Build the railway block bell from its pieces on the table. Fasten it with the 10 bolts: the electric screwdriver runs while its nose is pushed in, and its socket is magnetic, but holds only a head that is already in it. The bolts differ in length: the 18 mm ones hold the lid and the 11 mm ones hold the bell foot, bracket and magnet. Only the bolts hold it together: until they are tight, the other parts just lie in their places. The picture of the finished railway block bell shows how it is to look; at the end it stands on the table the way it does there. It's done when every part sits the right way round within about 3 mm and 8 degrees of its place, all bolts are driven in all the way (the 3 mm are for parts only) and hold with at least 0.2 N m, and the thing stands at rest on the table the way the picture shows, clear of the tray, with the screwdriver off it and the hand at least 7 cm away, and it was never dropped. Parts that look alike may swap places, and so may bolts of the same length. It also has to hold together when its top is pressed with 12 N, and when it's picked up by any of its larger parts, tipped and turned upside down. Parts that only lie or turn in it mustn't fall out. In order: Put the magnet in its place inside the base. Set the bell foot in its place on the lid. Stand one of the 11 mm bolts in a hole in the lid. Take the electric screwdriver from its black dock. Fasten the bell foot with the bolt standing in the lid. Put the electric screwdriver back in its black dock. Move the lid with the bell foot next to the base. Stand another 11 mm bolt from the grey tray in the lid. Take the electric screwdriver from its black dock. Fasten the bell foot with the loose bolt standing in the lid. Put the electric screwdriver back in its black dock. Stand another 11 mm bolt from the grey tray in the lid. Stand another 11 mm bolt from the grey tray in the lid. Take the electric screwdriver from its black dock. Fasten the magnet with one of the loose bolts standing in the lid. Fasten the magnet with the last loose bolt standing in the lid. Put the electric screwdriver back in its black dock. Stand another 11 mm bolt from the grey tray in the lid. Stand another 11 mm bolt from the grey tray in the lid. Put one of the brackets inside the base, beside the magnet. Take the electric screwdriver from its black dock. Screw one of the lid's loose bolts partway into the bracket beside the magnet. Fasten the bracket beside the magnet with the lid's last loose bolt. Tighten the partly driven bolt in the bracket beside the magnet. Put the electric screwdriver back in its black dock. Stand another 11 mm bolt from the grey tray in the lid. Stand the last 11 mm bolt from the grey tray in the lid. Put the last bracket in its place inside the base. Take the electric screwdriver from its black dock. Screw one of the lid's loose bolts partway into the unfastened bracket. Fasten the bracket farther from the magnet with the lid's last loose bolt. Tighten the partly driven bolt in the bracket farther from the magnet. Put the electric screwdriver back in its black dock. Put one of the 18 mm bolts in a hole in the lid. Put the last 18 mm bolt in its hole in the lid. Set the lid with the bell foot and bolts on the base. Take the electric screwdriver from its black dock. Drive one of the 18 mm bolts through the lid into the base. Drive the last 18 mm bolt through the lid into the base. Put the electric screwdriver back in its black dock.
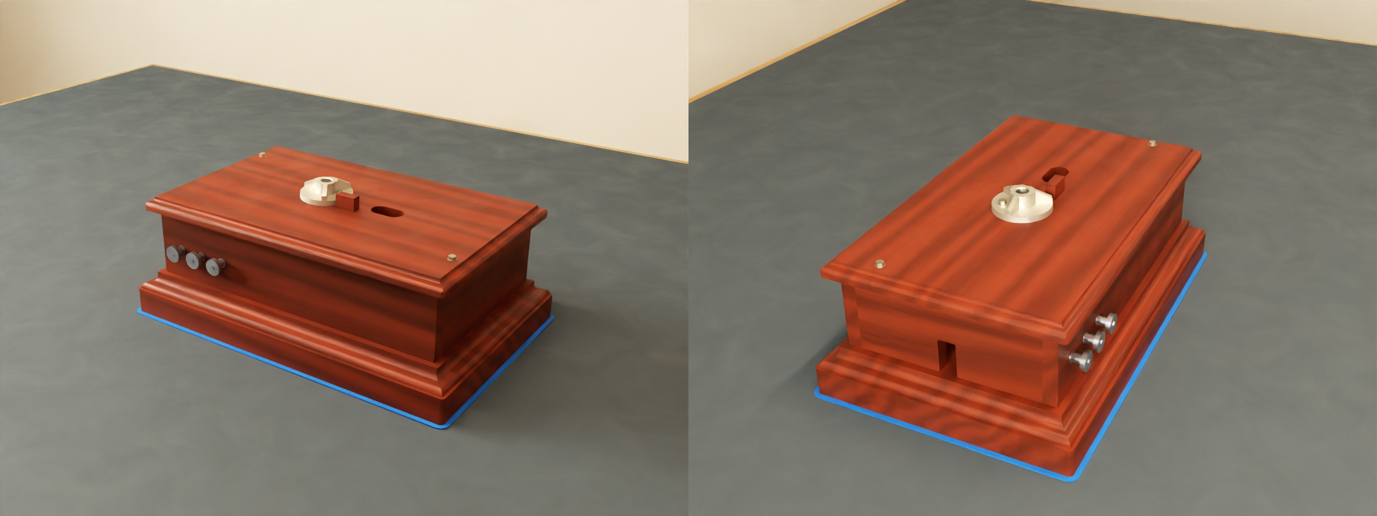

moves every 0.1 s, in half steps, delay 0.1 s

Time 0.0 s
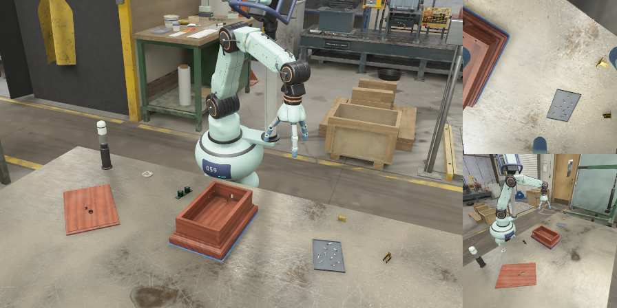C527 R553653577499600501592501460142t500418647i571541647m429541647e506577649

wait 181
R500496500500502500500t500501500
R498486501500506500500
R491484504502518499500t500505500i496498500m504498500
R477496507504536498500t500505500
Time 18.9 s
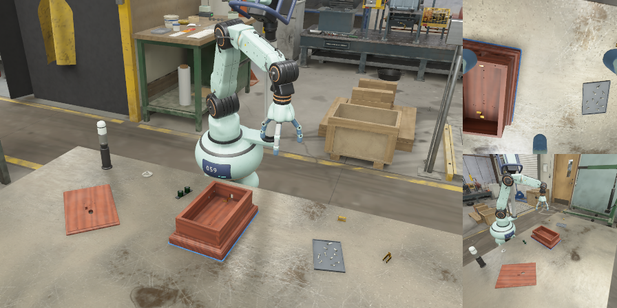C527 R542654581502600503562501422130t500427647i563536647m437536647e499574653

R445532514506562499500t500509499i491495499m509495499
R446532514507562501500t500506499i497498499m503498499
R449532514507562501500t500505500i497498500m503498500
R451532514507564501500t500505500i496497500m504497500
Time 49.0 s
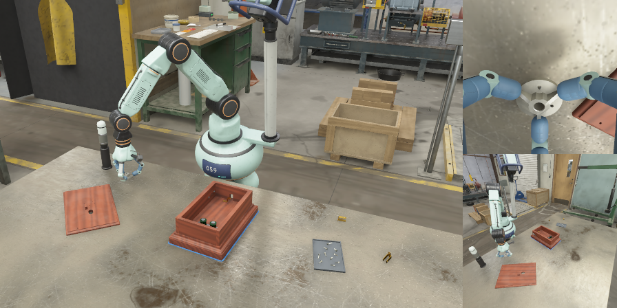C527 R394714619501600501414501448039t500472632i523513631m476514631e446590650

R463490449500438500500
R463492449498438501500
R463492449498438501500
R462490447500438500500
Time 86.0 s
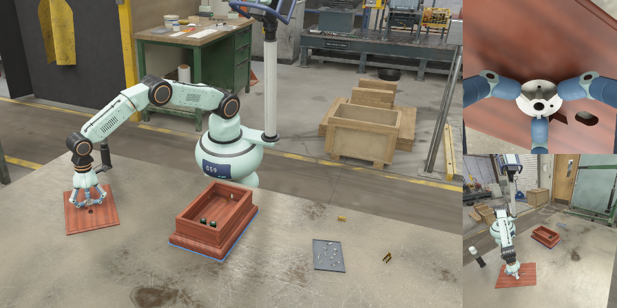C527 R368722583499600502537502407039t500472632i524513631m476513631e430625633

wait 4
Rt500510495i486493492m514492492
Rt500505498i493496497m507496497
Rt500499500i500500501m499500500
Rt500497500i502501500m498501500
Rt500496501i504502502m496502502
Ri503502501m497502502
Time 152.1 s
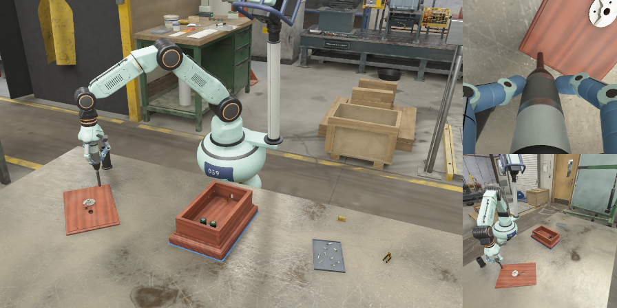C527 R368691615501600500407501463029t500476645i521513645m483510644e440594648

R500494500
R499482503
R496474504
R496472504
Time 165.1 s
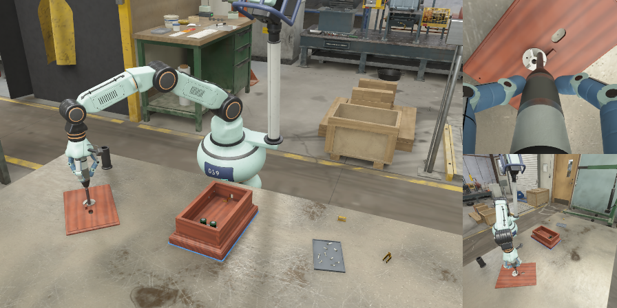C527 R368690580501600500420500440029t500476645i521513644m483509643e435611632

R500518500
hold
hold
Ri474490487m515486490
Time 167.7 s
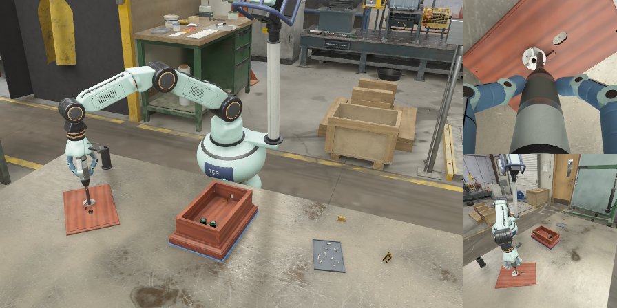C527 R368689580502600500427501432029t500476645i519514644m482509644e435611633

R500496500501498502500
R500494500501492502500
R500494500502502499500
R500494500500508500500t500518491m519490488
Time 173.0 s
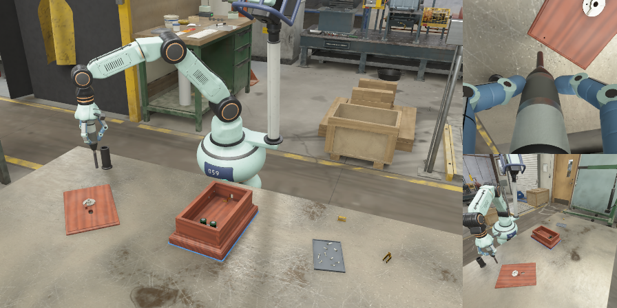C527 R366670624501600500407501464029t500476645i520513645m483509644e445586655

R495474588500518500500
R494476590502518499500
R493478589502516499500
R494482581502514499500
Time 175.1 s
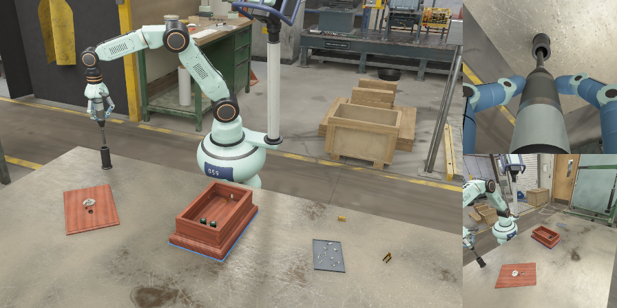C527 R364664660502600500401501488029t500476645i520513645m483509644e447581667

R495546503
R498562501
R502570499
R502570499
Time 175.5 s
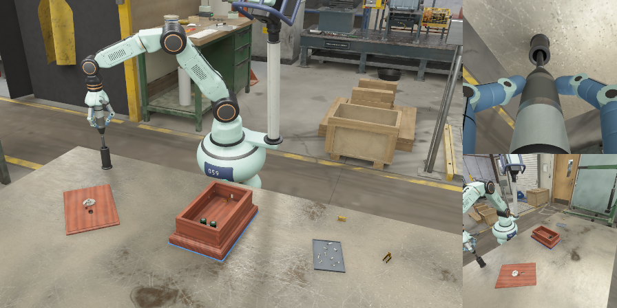C527 R363676661501600499401501489029t500476645i520513645m483509644e443584667

R500560500
R500548500
R502534499
R500520500
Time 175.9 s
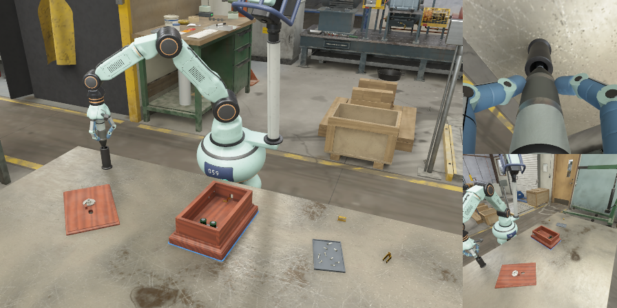C527 R363689661502600499401502489029t500476645i520513645m483509644e439587666

hold
Ri478486487
hold
hold
hold
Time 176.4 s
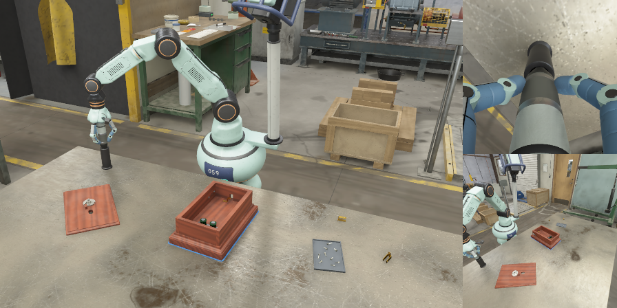C527 R363691661502600499401501488029t500476645i520513645m483509644e439587666

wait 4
R498500501t500512495i485490493m513493493
Rt500503499i496498499m503498499
R498498501t500498500i501501500m499501500
Rt500497500i503502500m497502500
Rt500497500
Rm498501500
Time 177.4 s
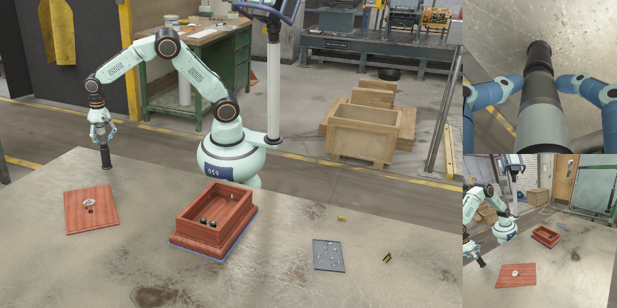C527 R363691661501600499401501489036t500472645i523515645m480510644e439587666

Rm496503501
R502502499t500498501i502501501m495504502
Rt500491501i509504501m489508502
R500500500t500491501i509504501m490507501
R500498500i508503501m492505501
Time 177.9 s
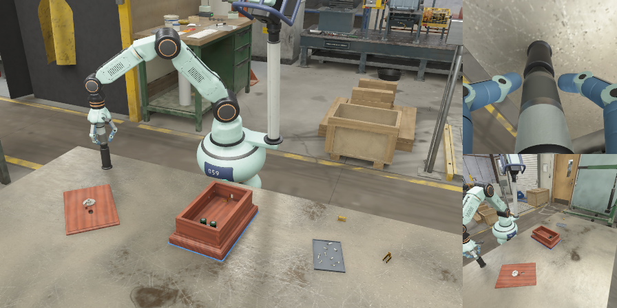C527 R363691661501600499401501489049t500466646i528517646m473516646e439587666

Rt500497500
Ri502501500
R500498500t500499500
hold
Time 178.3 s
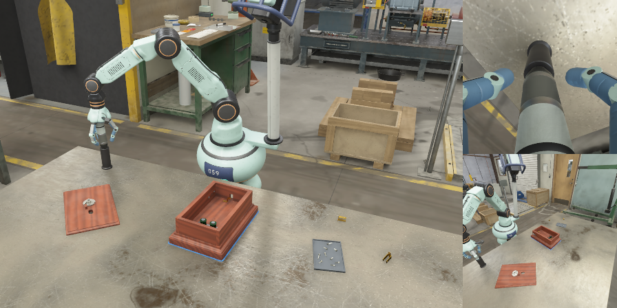C527 R363691661501600499401501489061t500462647i533519646m467519647e439587666

hold
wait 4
R500496500
R500484500
R501468502
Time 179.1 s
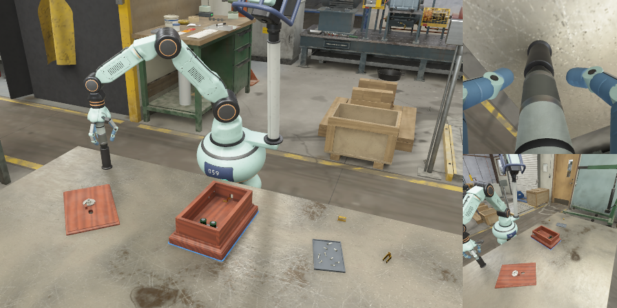C527 R363689661501600499401501489061t500461647i533519646m467519647e440586666

R501448502
R502432499
R501418497
R499416498
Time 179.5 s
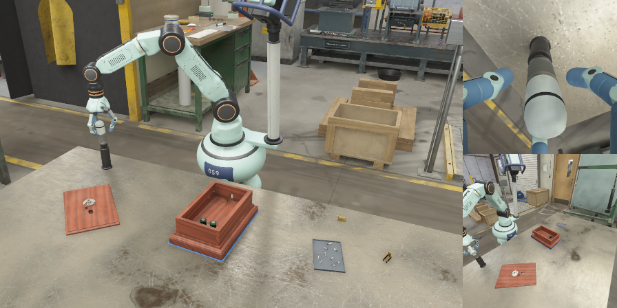C527 R364675661501600499401501488061t500461647i533519646m467519647e445583667

R500422500
R500436500
R498450501
R498464501
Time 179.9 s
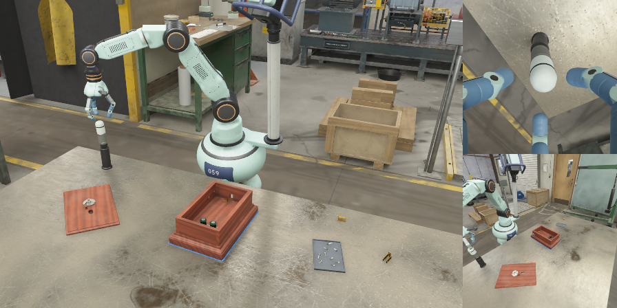C527 R363660661501600499401501489061t500461647i533519646m467519647e448580668

R498482501
R500496500
hold
hold
R500500500
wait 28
Rt500499500i501500500m499501500
Rt500492502i507504502m493504502
Rt500481504i519511504m481511504
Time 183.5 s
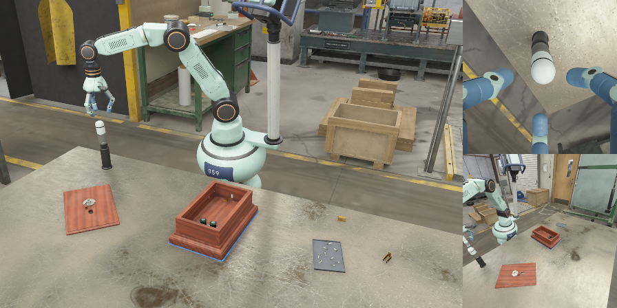C527 R363657661501600499401501489062t500461647i534519646m467519647e448580668

Rt500469502i530518501m469517501
Rt500466498i530517498m470517498
Ri521512497m479512496
Rt500487497
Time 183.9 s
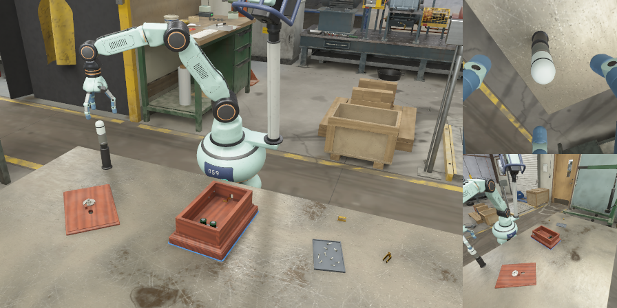C527 R363657661501600499401501489133t500426649i565537648m436537649e448580668

Rt500495499
hold
hold
Rt500502500i498499500m501500500
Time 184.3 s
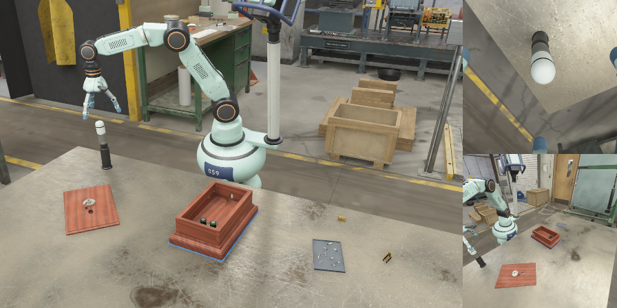C527 R363657661501600499401501489142t500418647i571541647m429541647e448580668

R499490498t500502500
R496482493t500503500i497498500m503498500
R489494474500502500500t500505500i497498500m504498500
R479518450500506500500t500508500i494497500m506496500
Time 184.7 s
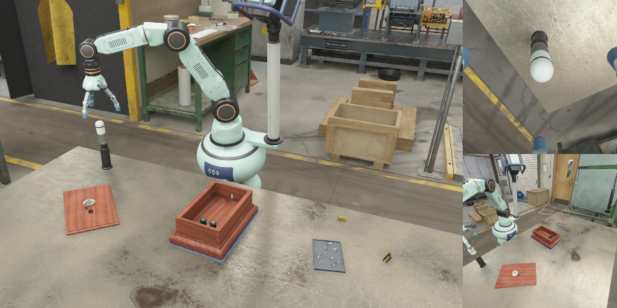C527 R363655660501600499401501489142t500421647i568539647m432539647e447581667

R473536433500506500500t500511500i491495500m510494500
R474548426500506500500t500509499i491495499m509495499
R477552424501506502500t500507499i492495499m509495499
R482554424499506503500t500505500i492495499m509495500
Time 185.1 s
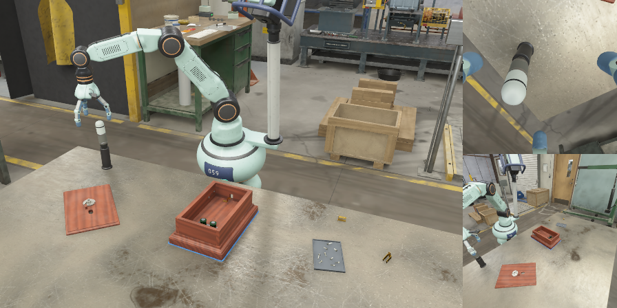C527 R357664645502600500400502494118t500433647i558534647m443533647e440588661

R486556420498508501500t500505500i490494500m511494500
R487558417498508501500t500506500i490494500m511494500
R493558419498508501500t500508500i489494500m510494500
R500556420500508500500t500508500i490494500m510494498
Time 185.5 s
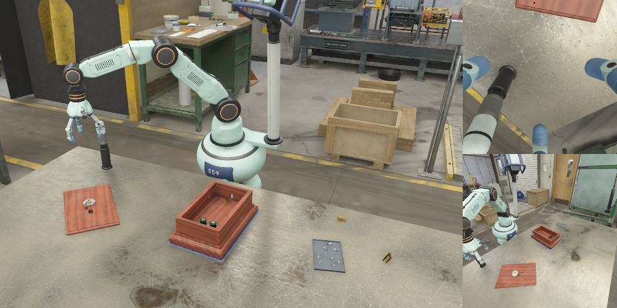C527 R354676627501600500400501499096t500439646i547527647m454527646e434597653

R508554422500508500500t500508500i490494496m510494494
R513554424499506503500t500508500i490494492m510494491
R518554424499506503500t500509500i489494488m506497494
R520558425498508501500t500511496i495498494m505497494
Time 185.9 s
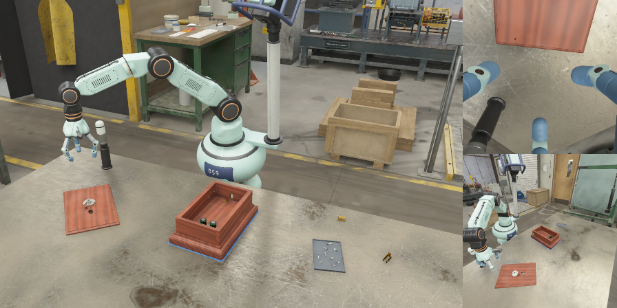C527 R356688610501600501400501505070t500449646i534520641m467519640e432604645

R525558425498508501500t500512492i496498494m504498495
R529556429500506500500t500512490
R532554435500506500500t500505494i499499498
R529550443498506501500t500503496
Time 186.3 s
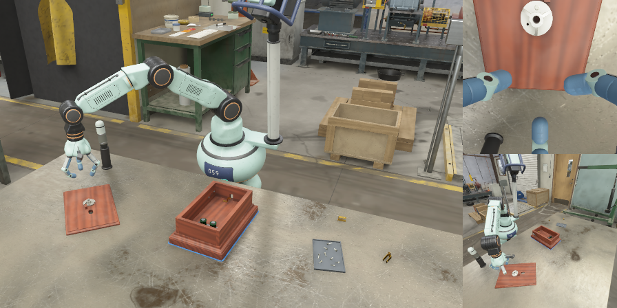C527 R362701594501600501401500511052t500464638i528517634m472517634e432612636

R524542454498504501500t500502497
R521532467t500502500i497498499m503498499
R515526477500502500500t500504501i493496497m507496497
R507520487t500498502i501500500m499500500
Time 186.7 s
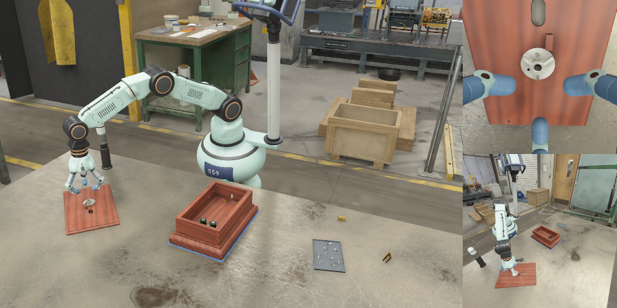C527 R367710585500600501401500513048t500467636i528516633m473516633e433616631

R504514494t500500498i502501501
hold
hold
Ri501501500
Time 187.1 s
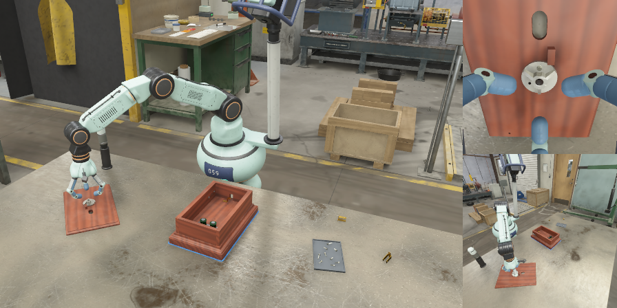C527 R368712583500600501401500514050t500467634i528516634m471516634e432617631

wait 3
R500506500
R500522500
R502534499
R501536497497502499500
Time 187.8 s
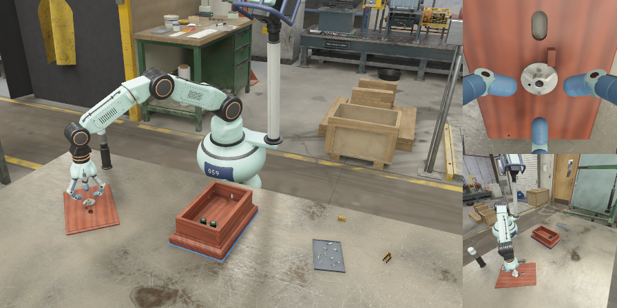C527 R368715583500600501401500514050t500467634i529517634m471516634e432619630

R502534499
R501528502500500500500
R500520500
hold
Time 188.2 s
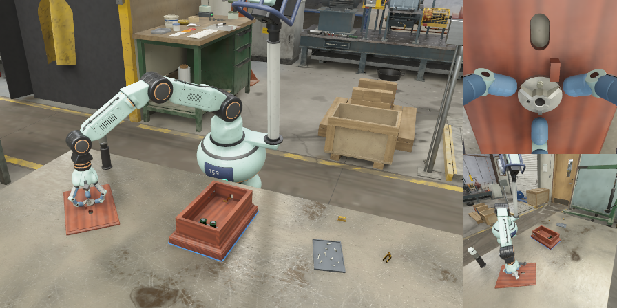C527 R368722583501600500401501515050t500467634i529517634m471516634e431622630

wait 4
Ri500500501
Rm500501501
Rt500501499i498499499m502499499
Rt500506497i491495496m509495496
Rt500511495i485491492m515492492
Rt500512494i485491491m515491491
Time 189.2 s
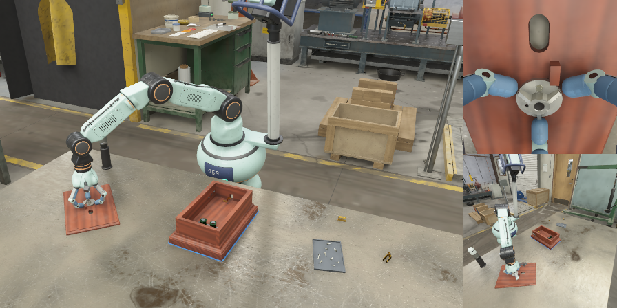C527 R368723583501600500401501515042t500471632i524514632m475514632e431622630

R501500502500498500500t500512494i485491490m517491490
Rm516491490
hold
hold
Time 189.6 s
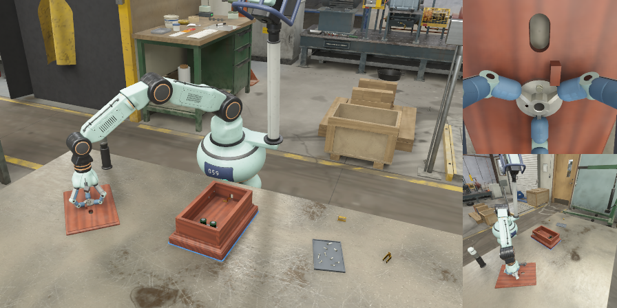C527 R368723583501600500401501514039t500472631i523513631m476514631e431622630

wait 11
R500498500
R500492500
R500482500
R500468500
R509462500500504500500
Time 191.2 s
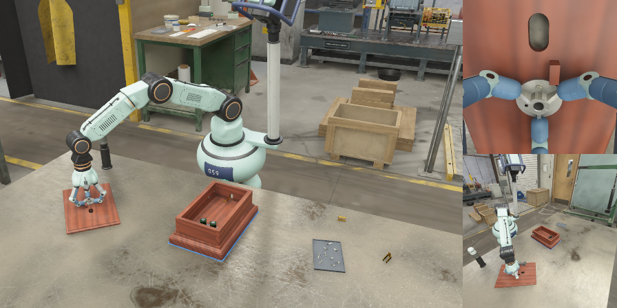C527 R368720583501600500401501514039t500472632i523513631m476514631e431620630

R530464498500512500500
R553472498500516500500
R566482498500520500500
R573490499500522500500
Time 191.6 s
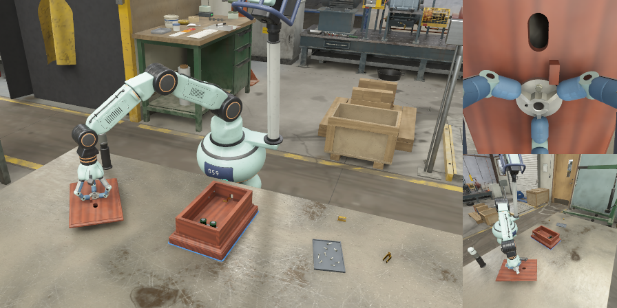C527 R378714583500600500403500525039t500472632i523513631m476514631e438610631

R572494500502520499500
R572496500501520497500
R570498501499522498500
R570500501499522498500
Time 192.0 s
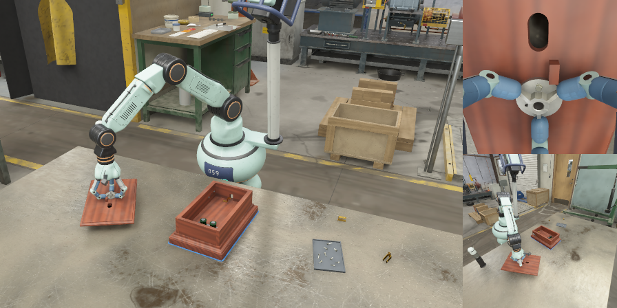C527 R394714583500600500409500541039t500472632i523513631m476514631e447601631

R566500503500522500500t500512493
R565500501500524500500i484492491
R567500500501524497500
R569500499501522497500
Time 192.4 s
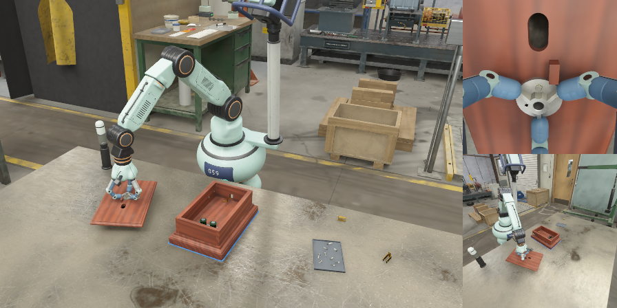C527 R409714583500600500418500557039t500472632i523513631m476514631e454595631

R569500499499522498500
R570498501500522500500
R572500502500520500500
R572502502499520498500
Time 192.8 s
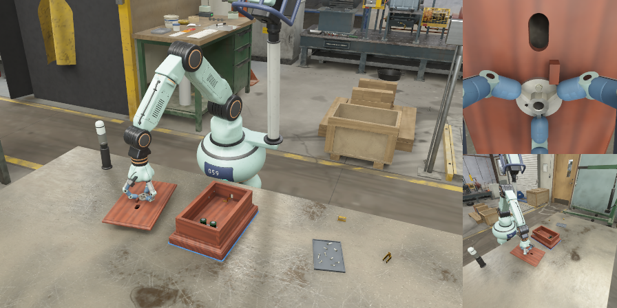C527 R426715583500600500429500571039t500472632i523513631m476513631e461590632

R570504501499520498500
R564510502501518497500
R548516503502514499500
R528522502500510500500
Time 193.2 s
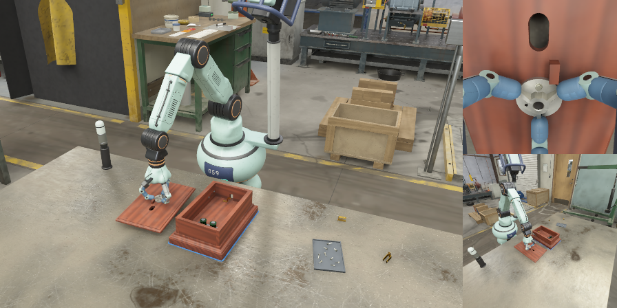C527 R438718583500600500438500579039t500472632i523513631m476513631e467588631

R512522501
R503518501
R500508500
hold
